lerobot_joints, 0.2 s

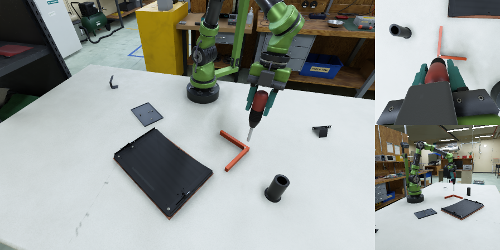R joints -15 10 -21 104 -28 68 40, 402 -68 208, 13 -21 -97, -86 -51 0, 41. Camera 678 -441 542, -65 33 -69, 47 88 -2
{"j1.pos": -15.4, "j2.pos": 10.3, "j3.pos": -21.0, "j4.pos": 103.8, "j5.pos": -28.1, "j6.pos": 68.4, "j7.pos": 40.1, "grip.pos": 43}

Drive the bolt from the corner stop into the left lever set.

{"j1.pos": -15.6, "j2.pos": 10.1, "j3.pos": -20.9, "j4.pos": 104.8, "j5.pos": -28.0, "j6.pos": 67.8, "j7.pos": 41.1, "grip.pos": 33}
